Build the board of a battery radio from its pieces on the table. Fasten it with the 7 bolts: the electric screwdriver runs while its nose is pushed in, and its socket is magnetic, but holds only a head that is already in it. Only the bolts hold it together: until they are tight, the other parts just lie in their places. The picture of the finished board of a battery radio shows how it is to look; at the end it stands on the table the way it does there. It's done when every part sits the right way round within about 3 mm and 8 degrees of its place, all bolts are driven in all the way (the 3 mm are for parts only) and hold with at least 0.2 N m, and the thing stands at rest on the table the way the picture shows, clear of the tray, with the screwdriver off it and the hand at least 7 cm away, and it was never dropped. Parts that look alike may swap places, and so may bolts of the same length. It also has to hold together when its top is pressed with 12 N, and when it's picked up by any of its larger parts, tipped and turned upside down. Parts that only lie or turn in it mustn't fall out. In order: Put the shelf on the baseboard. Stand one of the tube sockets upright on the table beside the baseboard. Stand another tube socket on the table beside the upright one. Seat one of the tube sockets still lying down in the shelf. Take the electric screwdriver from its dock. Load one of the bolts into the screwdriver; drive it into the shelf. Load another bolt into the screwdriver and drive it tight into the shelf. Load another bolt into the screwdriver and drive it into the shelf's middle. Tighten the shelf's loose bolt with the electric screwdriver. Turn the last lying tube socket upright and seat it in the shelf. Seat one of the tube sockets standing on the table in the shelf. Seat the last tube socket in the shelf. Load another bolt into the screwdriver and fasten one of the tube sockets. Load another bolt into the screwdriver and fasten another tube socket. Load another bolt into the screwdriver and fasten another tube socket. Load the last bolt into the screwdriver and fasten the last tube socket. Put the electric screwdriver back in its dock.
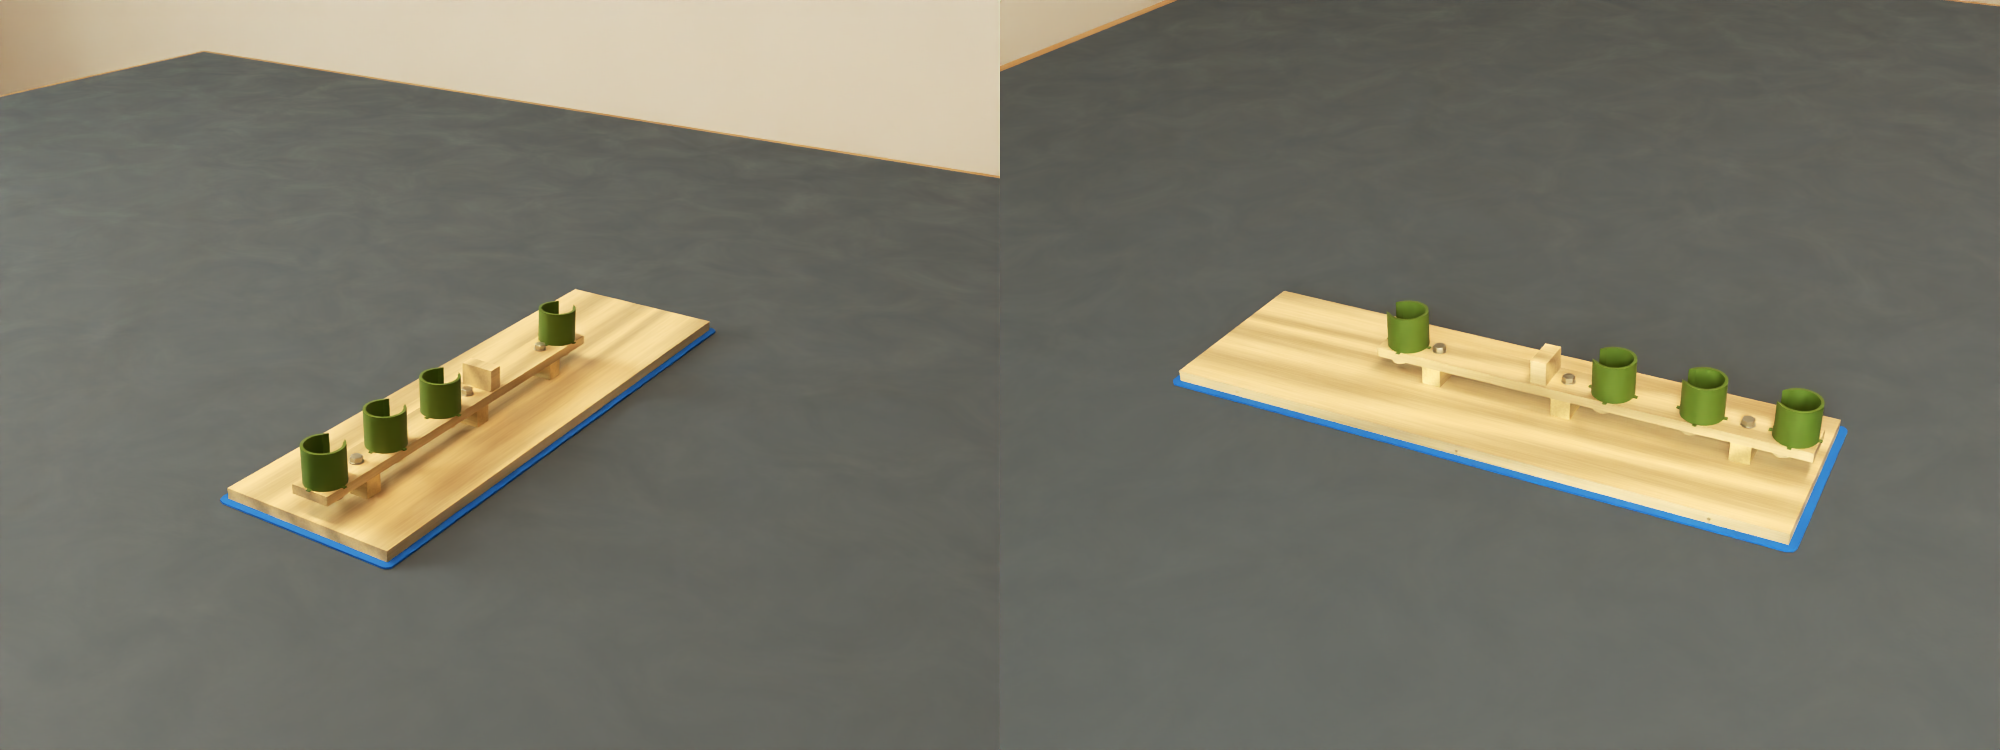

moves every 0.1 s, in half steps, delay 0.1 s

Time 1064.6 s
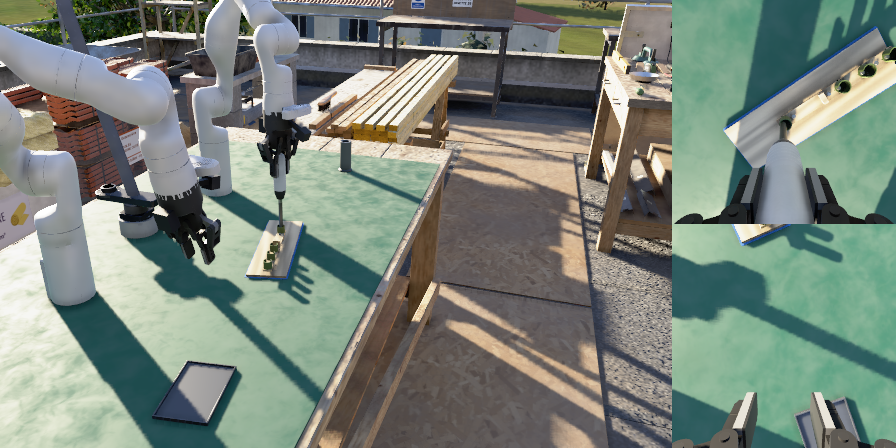C525 R437630491511597522588501452040e355529459 L467628604498600498439498421032e432506661

L499508502498502499500
hold
L500508500
hold
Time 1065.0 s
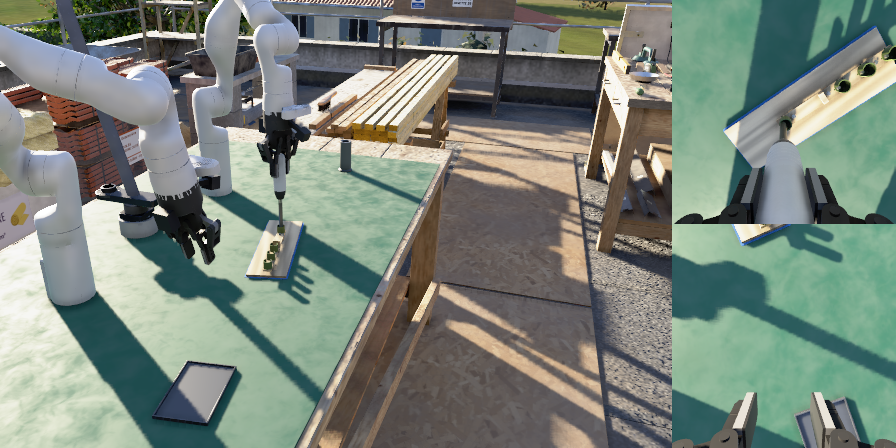C525 R437630491511597522588501452040e355529459 L467628604498600498438498422032e432506661

hold
hold
hold
L500508500
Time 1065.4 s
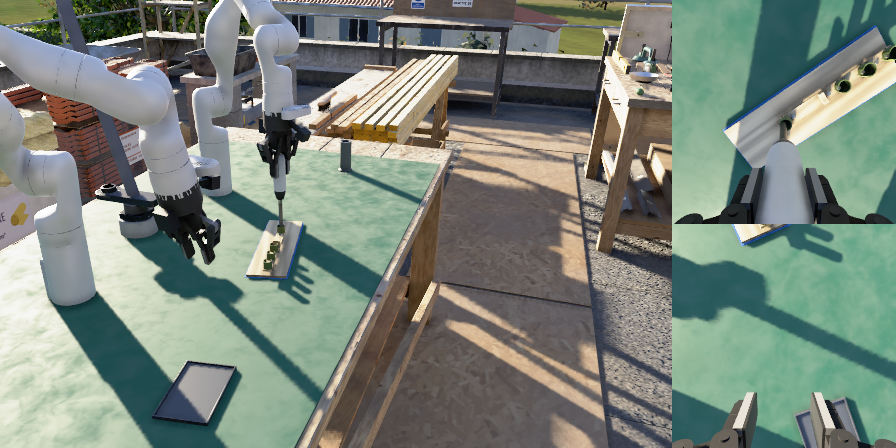C525 R437630491511597522588501452040e355529459 L467628604499600498438498422032e432506661

L500508500500502500500
hold
L497508501
hold
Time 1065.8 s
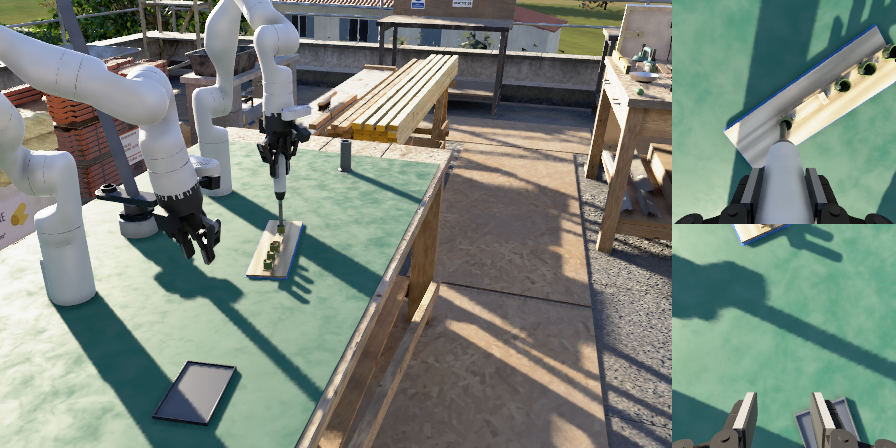C525 R437630491511597522588501452040e355529459 L467629604498600498437498422032e432507661

L499508502
L500508500
hold
hold
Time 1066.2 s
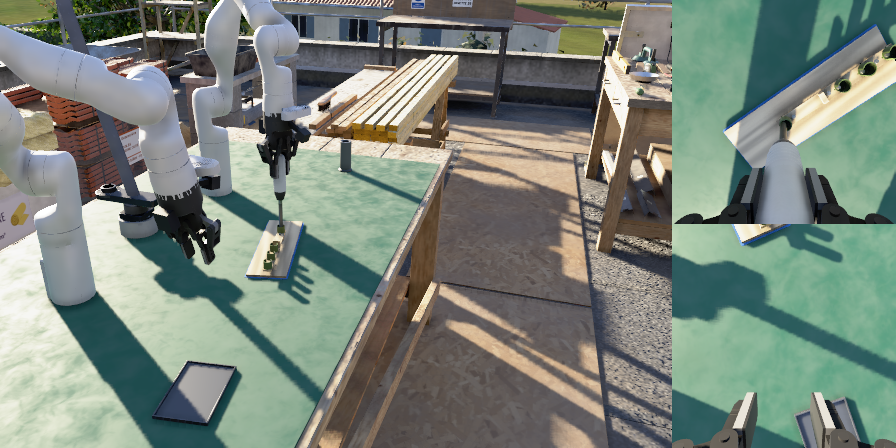C525 R437630491511597522588501452040e355529459 L467629604498600499437498422032e432507661

L499508502
L499510502498502499500
hold
hold
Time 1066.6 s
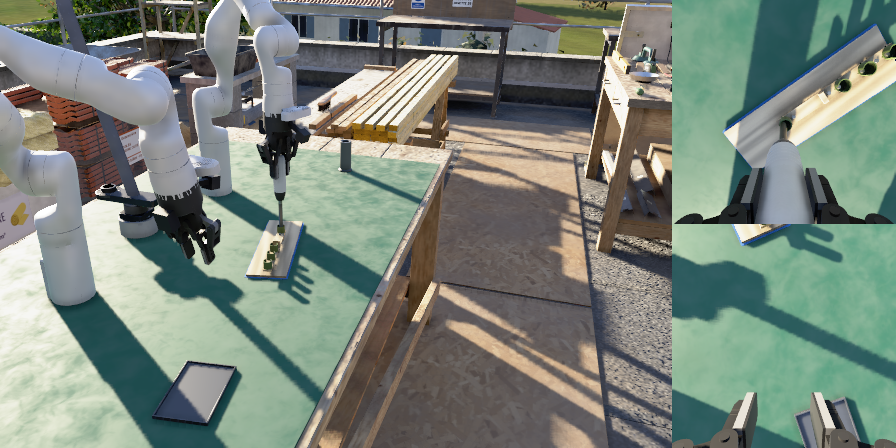C525 R437630491511597522588501452040e355529459 L467629604499600498437498423032e432506661

hold
hold
hold
hold
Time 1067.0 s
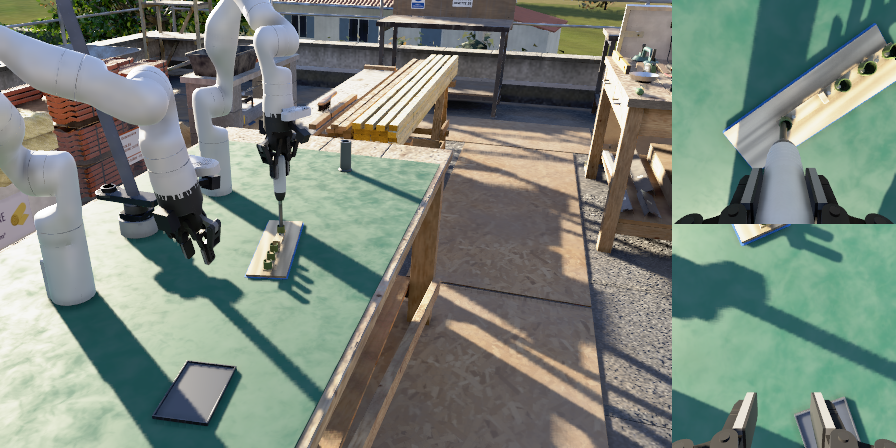C525 R437630491511597522588501452040e355529459 L467629604499600498437498423032e432507661

hold
hold
L500508500
L500510500500502500500
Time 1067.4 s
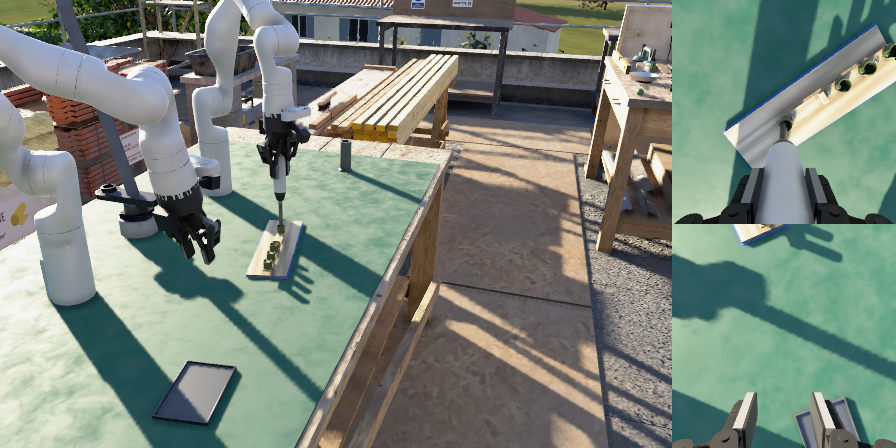C525 R437630491511597522588501452040e355529459 L467629604498600498438498422032e432507661

L500498500500502500500
hold
hold
hold
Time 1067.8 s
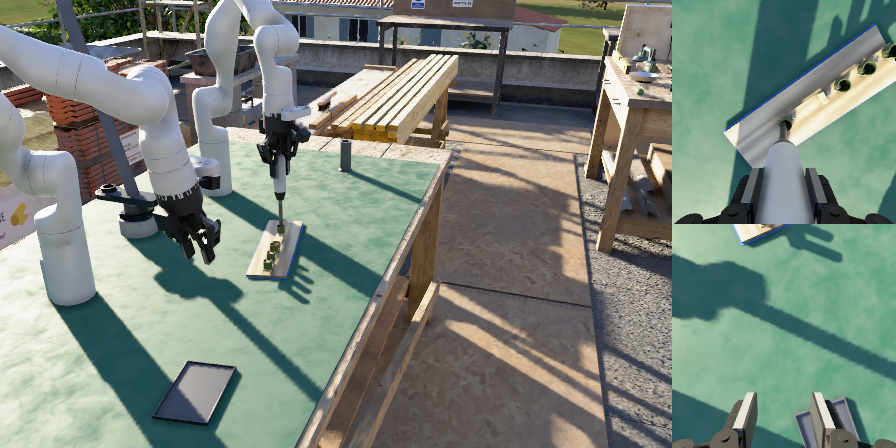C525 R437630491511597522588501452040e355529459 L467629604498600498437498423032e432506661

hold
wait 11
L500502500500498500500
L500502500500494500500
L500502500500490500500
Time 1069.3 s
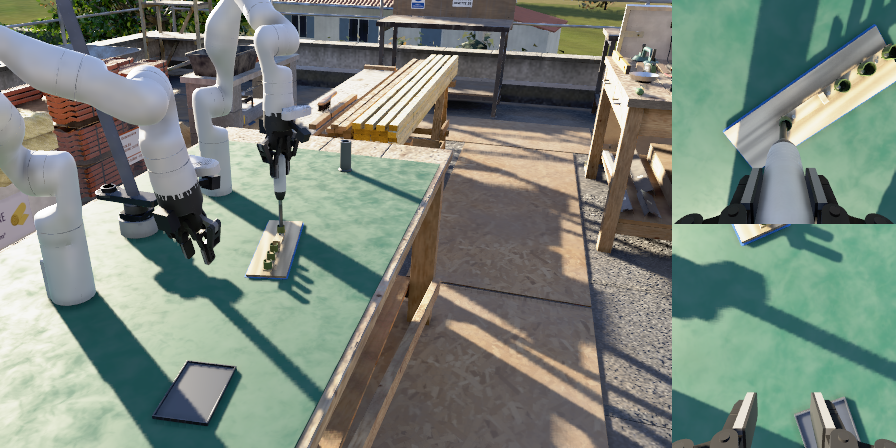C525 R437630491511597522588501452040e355529459 L467629604498600498438498421032e432507661

hold
hold
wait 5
L498500499
hold
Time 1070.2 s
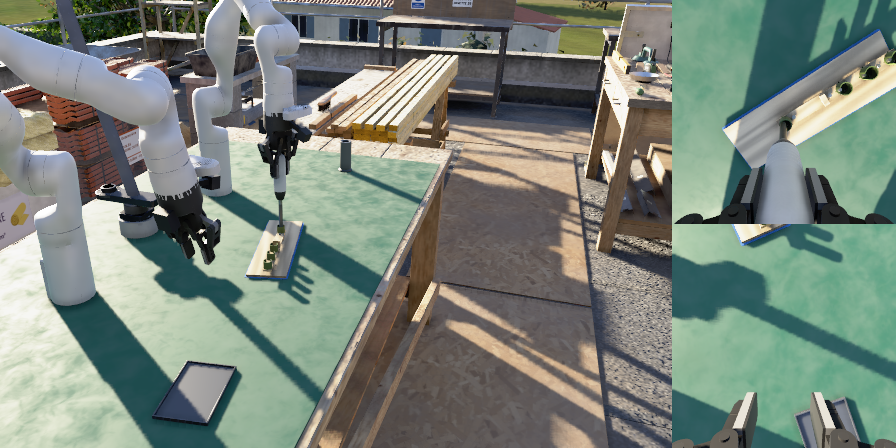C525 R437630491511597522588501452040e355529459 L467629604498600498441498419032e432506661

L498498499
L500496500
L500494500
L500490500
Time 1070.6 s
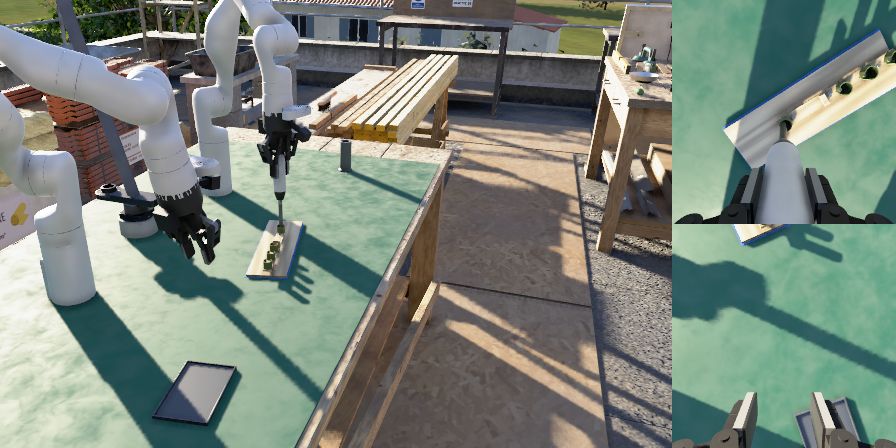C525 R437630491511597522588501452040e355529459 L467629604499600498441498420032e432506661

L500488500
L500488500
hold
hold
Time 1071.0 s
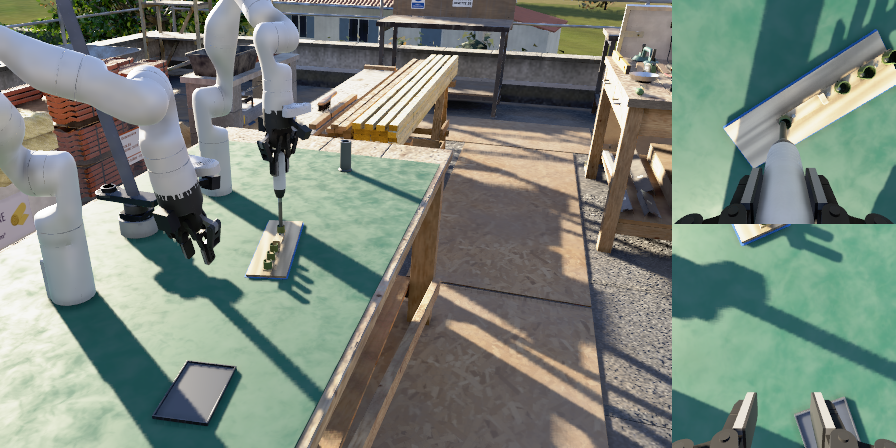C525 R437630491511597522588501452040e355529459 L467627604498600498441498420032e431506662

hold
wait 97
L502496501
L502490501
L504482501
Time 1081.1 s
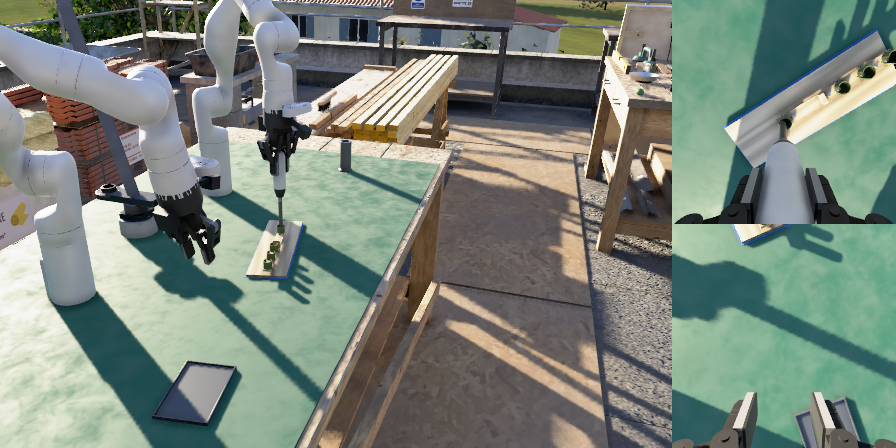C525 R437630491511597522588501452040e355529459 L467626604498600498441498420032e431506662

L504468506500496500500
L505454516500492500500
L508438528500486500500
L513428542500478500500
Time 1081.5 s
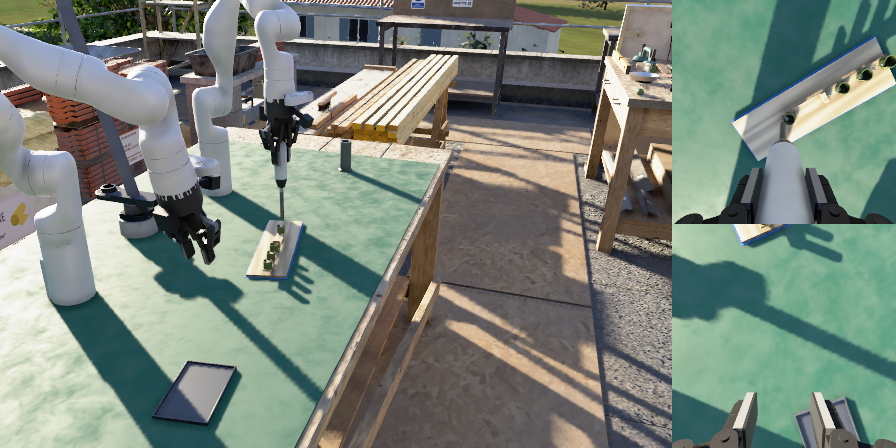C525 R437630491511597522588501452040e355529459 L468617607499600498445498416032e428504667

L521426558500470500500
L527432570500466500500
L528444579502466501500
L530460588502466501500
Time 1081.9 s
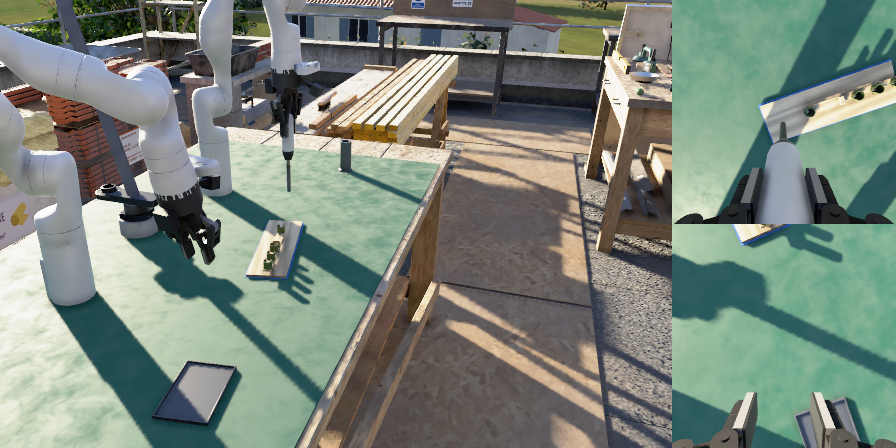C525 R437630491511597522588501452040e355529459 L473603622499600498466497406032e421501677

L530476594500464500500
L530488599500464500500
L534494600500464500500
L535496602502464501500
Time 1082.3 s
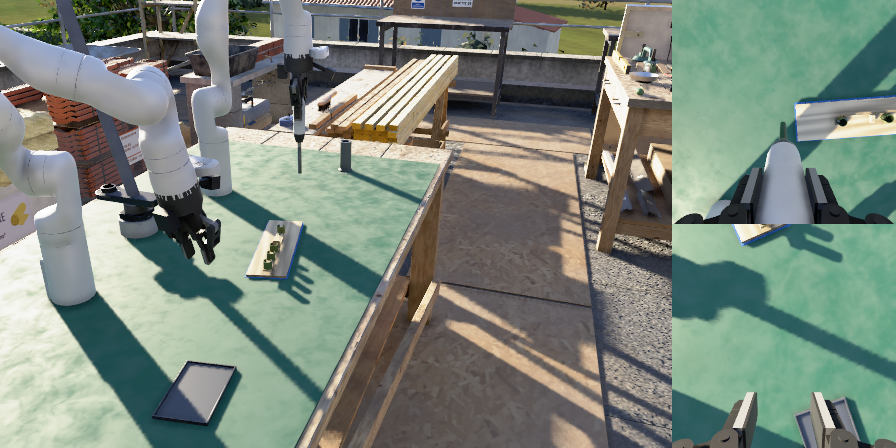C525 R437630491511597522588501452040e355529459 L480600642500600497492497400032e415500684

L535498604502466501500
L531498603501466498500
L529500602501464498500
L532500601500464500500
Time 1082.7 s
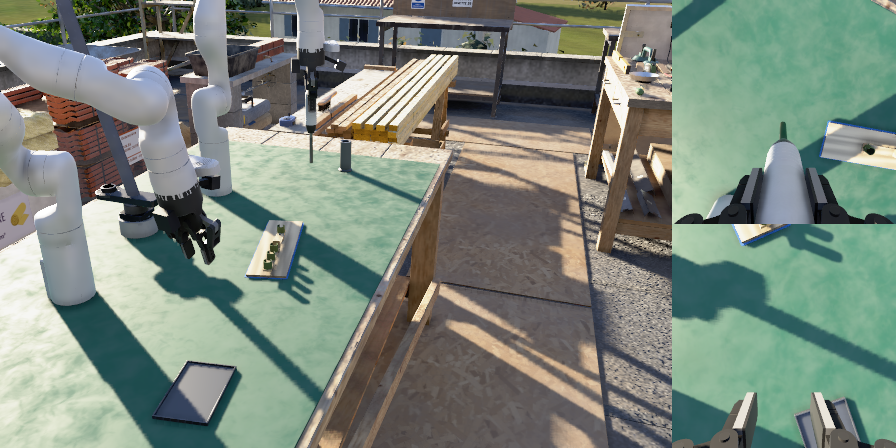C525 R437630491511597522588501452040e355529459 L486600665501600497518497402032e412500687

L534500600502466501500
L534500600502466501500
L534500602503464499500
L532498606501464498500
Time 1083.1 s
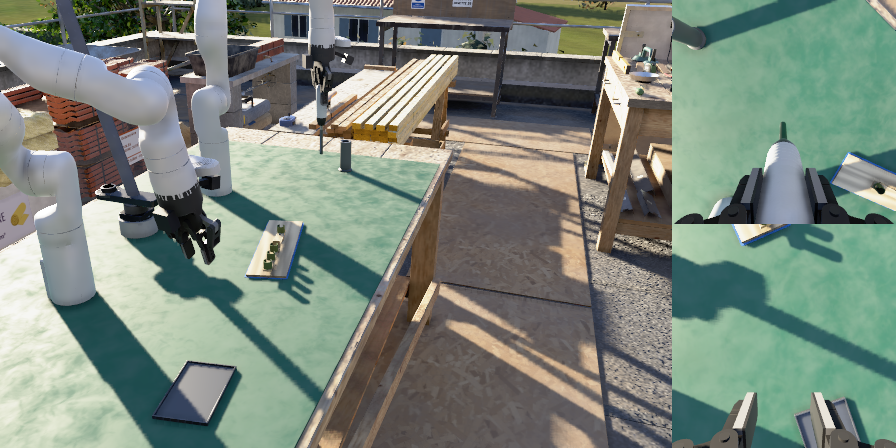C525 R437630491511597522588501452040e355529459 L493600686501600498543498410032e416500686

L533498604501466498500
L534498602502466501500
L532498601502464501500
L532496601500464500500
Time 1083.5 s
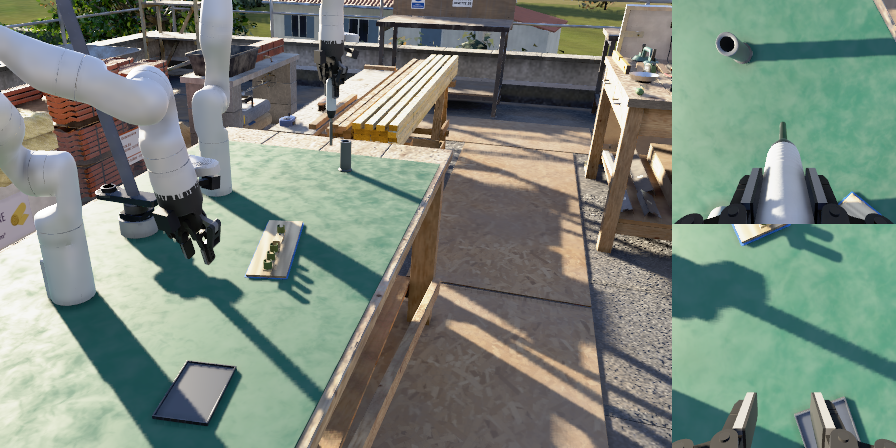C525 R437630491511597522588501452040e355529459 L500600708502600499565498424032e426502686

L534496602501464498500
L534498600501466498500
L530502599500466500500
L528506592502470501500
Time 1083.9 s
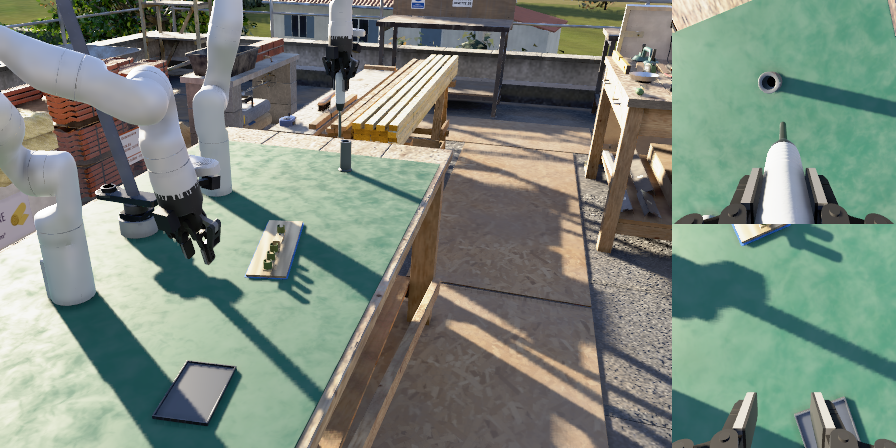C525 R437630491511597522588501452040e355529459 L507600730502600499582497443032e440505689

L524510573503476499500
L517512550501482498500
L510510527501490498500
L504506512
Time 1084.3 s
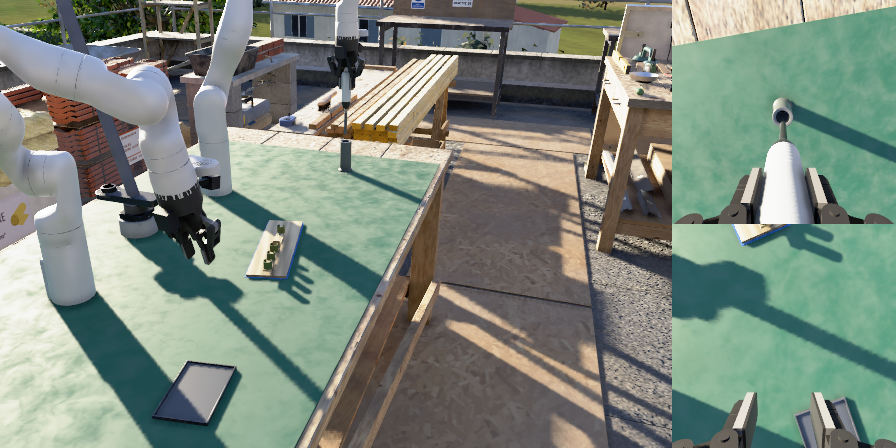C525 R437630491511597522588501452040e355529459 L510603741503600499589497455032e449508693

L501502503
hold
hold
hold
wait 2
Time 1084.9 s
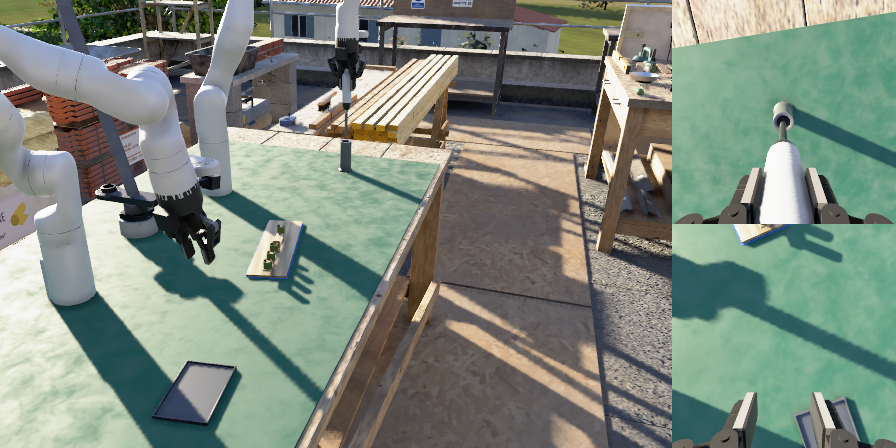C525 R437630491511597522588501452040e355529459 L511603742503600500589497455032e449508693

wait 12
L500500500
L501506498
L501516498
L501530496
L499544496
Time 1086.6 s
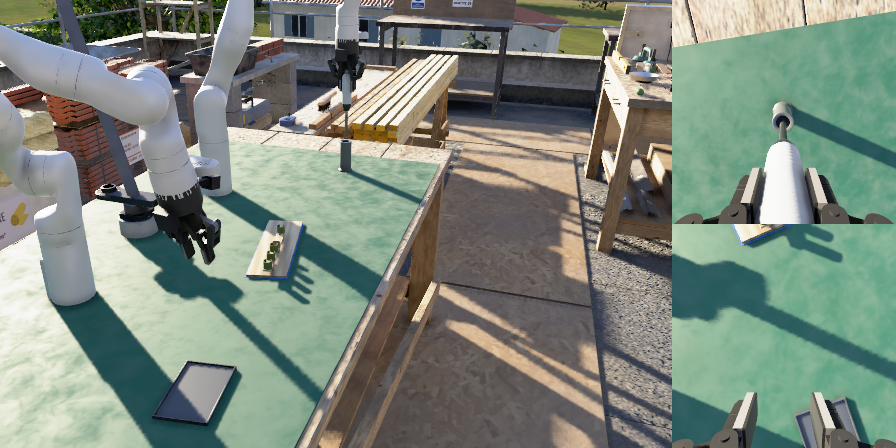C525 R437630491511597522588501452040e355529459 L511606742503600500589497455032e450509693

L499558496e521510494
L500564500500498500500
L499570504
L499566504500500500500
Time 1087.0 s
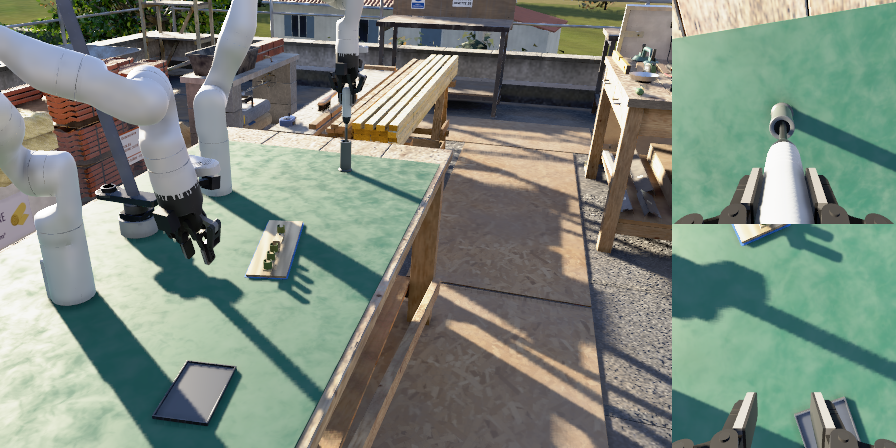C525 R437630491511597522588501452040e355529459 L511619741503600500590498456032e455511692

L497558501
L499542502
L499528502
L500514500
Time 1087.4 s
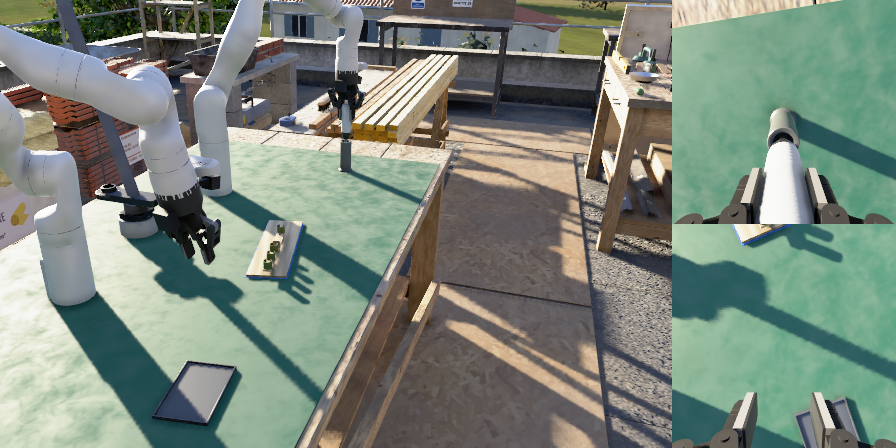C525 R437630491511597522588501452040e355529459 L510630742502600500589498455032e459514694

hold
L500498500
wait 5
L500502500
L501506498
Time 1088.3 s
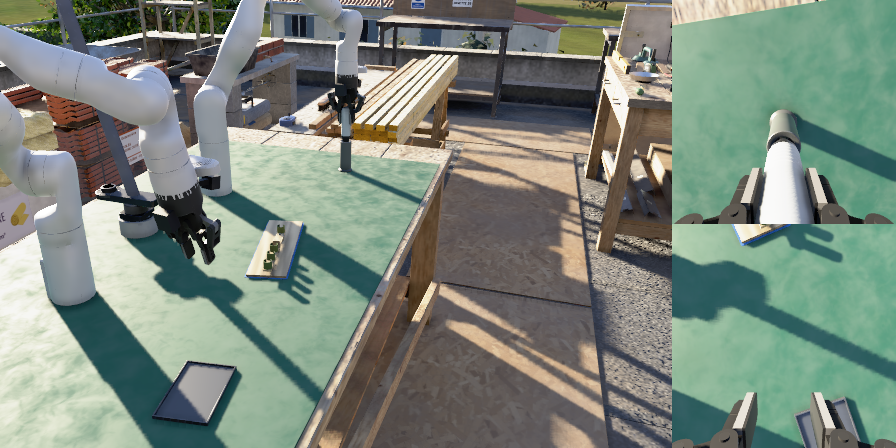C525 R437630491511597522588501452040e355529459 L511632742503600500589498455032e460514694

L501510498
L501508498
L501508498
L500498500
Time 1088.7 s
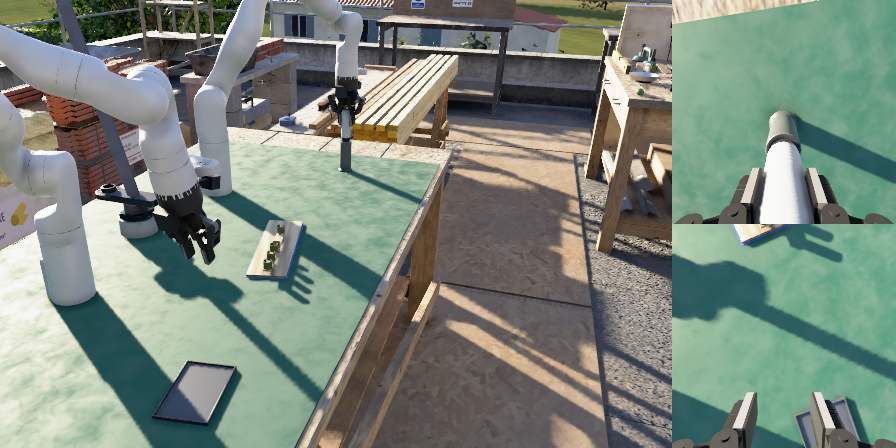C525 R437630491511597522588501452040e355529459 L511633742503600500590498455032e460514694

hold
hold
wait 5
L501500498500500500530
L499500497
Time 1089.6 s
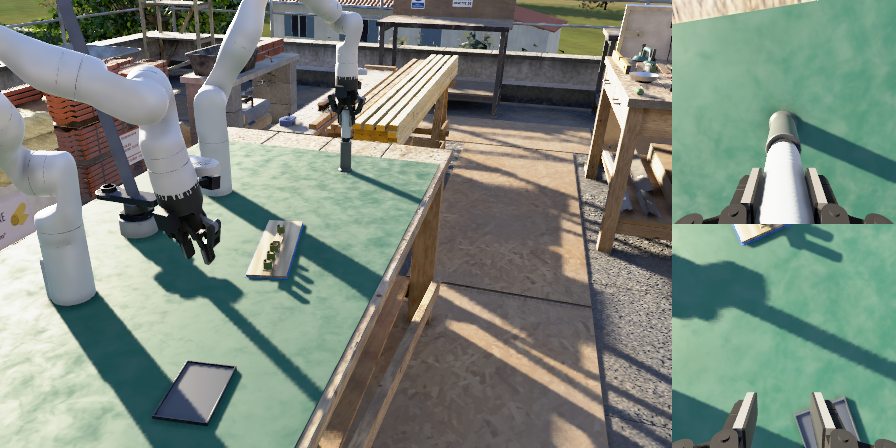C525 R437630491511597522588501452040e355529459 L511633742503600500589498455032e460514694

hold
hold
hold
hold
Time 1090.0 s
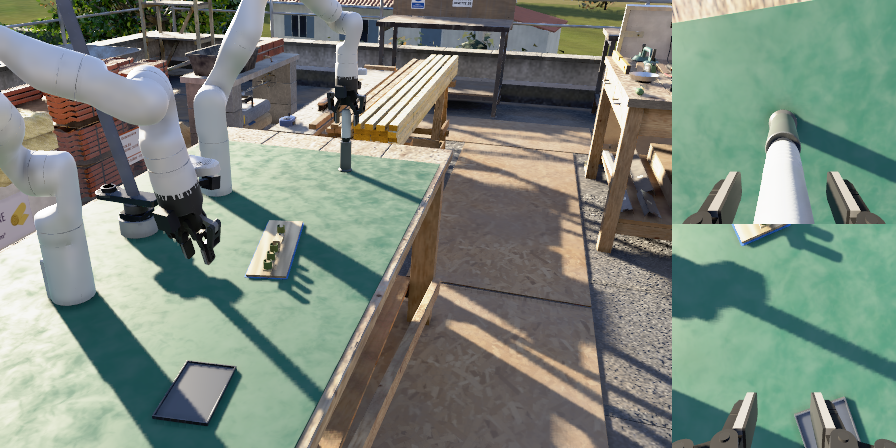C525 R437630491511597522588501452040e355529459 L510633741503600500589498455062e460514694

hold
L500496500
L500488500
L502476501
L502466501
L503456499
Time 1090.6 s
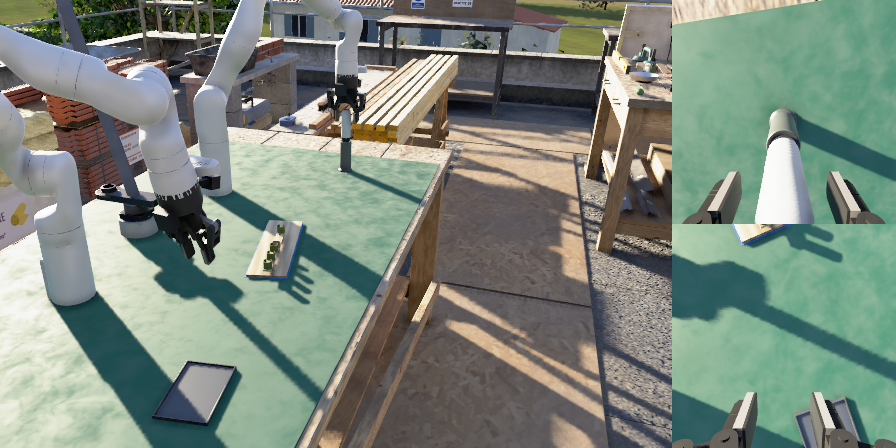C525 R437630491511597522588501452040e355529459 L511630741503600500589498455062e458513693

L503448499
L501448498
L500452500
L497466501
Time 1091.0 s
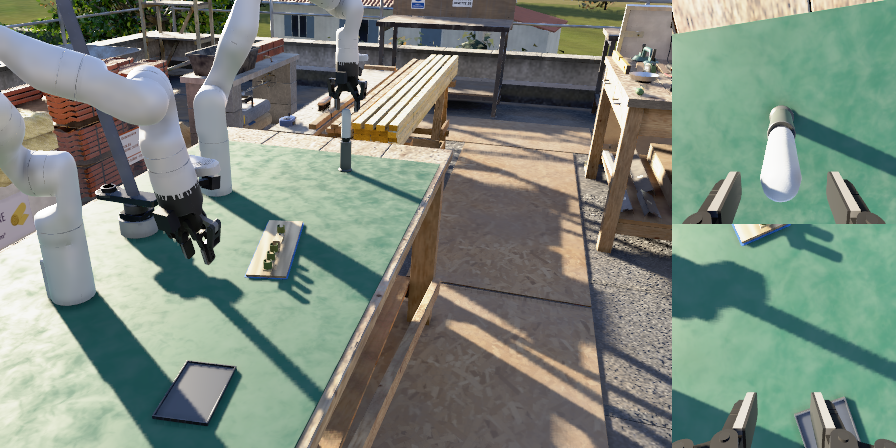C525 R437630491511597522588501452040e355529459 L511619741503600500589497455062e454511692

L498476499
L500486500
hold
hold
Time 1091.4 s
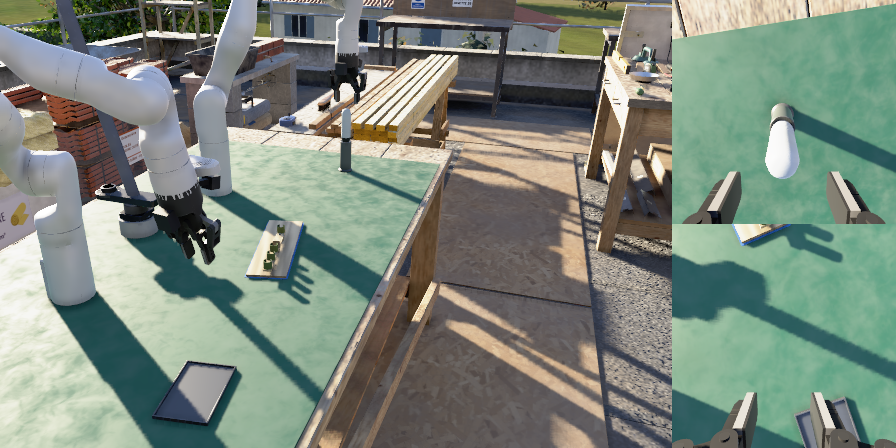C525 R437630491511597522588501452040e355529459 L511614741503600500589498455062e452510692

hold
hold
hold
hold
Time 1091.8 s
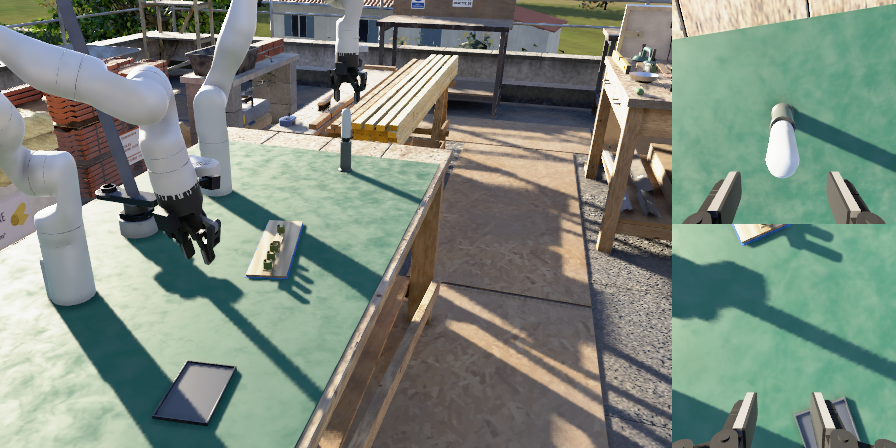C525 R437630491511597522588501452040e355529459 L511614741503600500589498455062e453510692

hold
hold
hold
hold
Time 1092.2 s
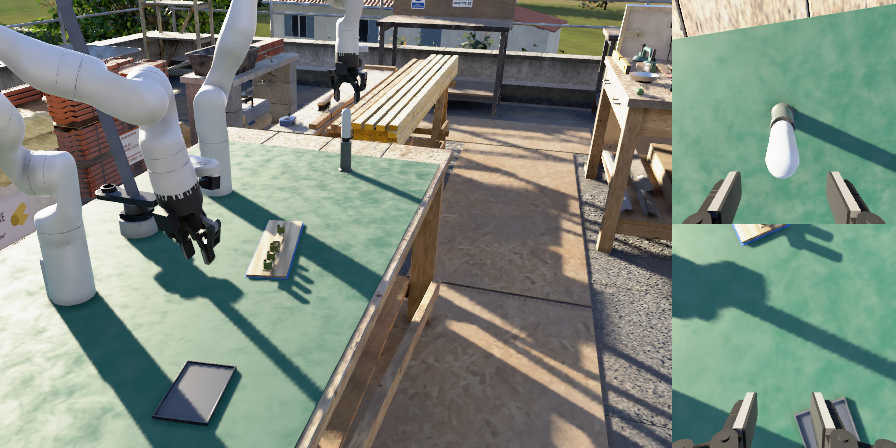C525 R437630491511597522588501452040e355529459 L511614741503600500589498455062e453510692

done
